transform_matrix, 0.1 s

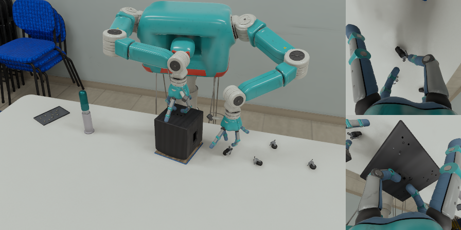R 445 36 955, 0 0 -100, -33 -94 0, 19, tips 0 -16 111, 96 0 109, 0 17 111, -96 0 108. L 441 250 827, 0 0 -100, -74 -67 0, 30, tips 0 22 123, 95 0 110, 0 -21 123, -95 0 110. Base. Camera 1586 237 1693, -82 -16 -55, -19 98 -1
right matrix: 0.943 -0.333 0.000 0.445 -0.333 -0.943 -0.002 0.036 0.000 0.002 -1.000 0.955; gripper: 0.019; thumb: 0.000 -0.016 0.111; index: 0.096 0.000 0.109; middle: 0.000 0.017 0.111; ring: -0.096 0.000 0.108
left matrix: 0.668 -0.744 -0.001 0.441 -0.744 -0.668 0.003 0.250 -0.003 -0.001 -1.000 0.827; gripper: 0.030; thumb: 0.000 0.022 0.123; index: 0.095 0.000 0.110; middle: 0.000 -0.021 0.123; ring: -0.095 0.000 0.110
base: 0.000 0.000 0.000

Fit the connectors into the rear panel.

right matrix: 0.943 -0.333 0.000 0.456 -0.333 -0.943 -0.001 0.033 0.000 0.001 -1.000 0.941; gripper: 0.000; thumb: 0.000 -0.003 0.101; index: 0.091 0.000 0.113; middle: 0.000 -0.003 0.095; ring: -0.093 0.000 0.111
left thumb: 0.000 0.021 0.123; index: 0.097 0.000 0.108; ring: -0.097 0.000 0.108
